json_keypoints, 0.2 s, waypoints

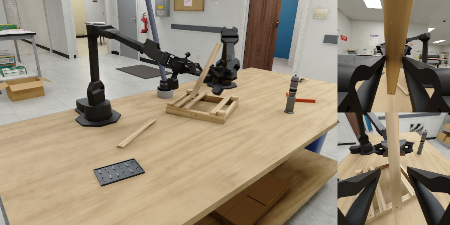R 369 -107 244, 0 93 -37, 100 0 0, 48. L 371 -29 245, 0 -93 37, -100 0 0, 28. Camera 1199 -961 512, -71 59 -37, 64 77 0
{"right": {"points": [369.1, -218.2, 288.7, 335.2, -106.8, 244.2, 403.0, -106.7, 244.2]}, "left": {"points": [370.8, 83.0, 200.8, 346.9, -28.7, 244.8, 395.1, -28.6, 244.9]}}

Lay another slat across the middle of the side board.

{"right": {"points": [370.5, -217.9, 289.0, 335.7, -107.2, 243.5, 403.4, -106.6, 243.6]}, "left": {"points": [372.4, 80.7, 199.9, 353.2, -30.9, 244.0, 391.9, -30.8, 244.0]}}
